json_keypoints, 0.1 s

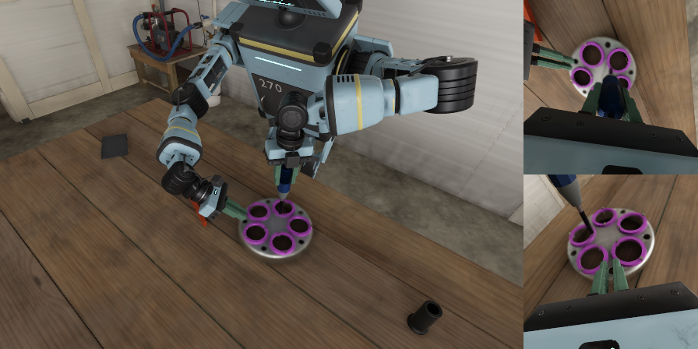R 527 128 69, -40 70 -59, 87 49 0, 10. L 440 209 187, 0 0 -100, -71 70 0, 33. Base. Camera 962 459 713, -63 -39 -67, -56 83 4
{"right": {"points": [574.7, 43.4, 139.9, 514.3, 120.6, 69.1, 540.1, 135.1, 69.1]}, "left": {"points": [440.4, 209.3, 307.3, 421.5, 227.9, 187.2, 459.4, 190.4, 187.3]}, "base": [0.0, 0.0, 0.000]}

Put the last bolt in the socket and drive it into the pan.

{"right": {"points": [574.8, 43.4, 139.8, 514.3, 120.5, 69.0, 540.2, 135.1, 69.0]}, "left": {"points": [440.2, 209.5, 306.8, 433.2, 216.0, 186.8, 447.4, 201.9, 186.9]}, "base": [0.0, 0.1, 0.000]}
